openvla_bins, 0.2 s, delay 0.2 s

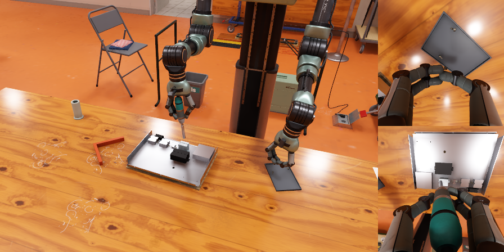R -28 -44 1170, 9 85 52, -95 -8 29, 19, tips 0 -18 145, 12 20 146, -12 16 146. L 330 142 1146, -18 79 59, 64 55 -54, 0, tips 0 6 128, 12 -4 129, -12 -4 130. Base. Camera 827, 2 -82 -57

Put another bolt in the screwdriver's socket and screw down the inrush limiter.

140 129 110 116 126 103 8 128 128 128 128 128 128 128 128 128 119 125 122 143 84 104 0 128 128 128 128 128 128 128 128 128 128 128 128
